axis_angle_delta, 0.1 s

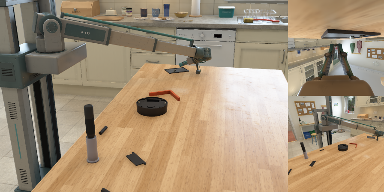R 629 729 42, -74 48 -47, -54 -84 1, 8. Base. Camera 947 -1537 674, -24 90 -36, 97 25 -2

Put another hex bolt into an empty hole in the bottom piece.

position: -0.1 -2.9 4.0; rotation: -0.91 -0.38 -0.16 3.2; gripper: 0.0
